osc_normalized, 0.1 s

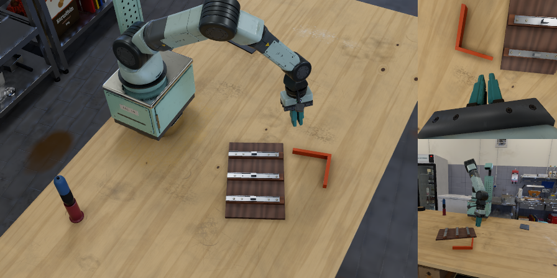R 499 122 127, 12 -7 -99, -74 -67 -4, 10. Camera 917 -1001 1465, -37 53 -77, 86 51 -6

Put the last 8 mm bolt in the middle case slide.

[-0.048, 0.141, -0.019, 0.001, -0.002, 0.119, 0.78]
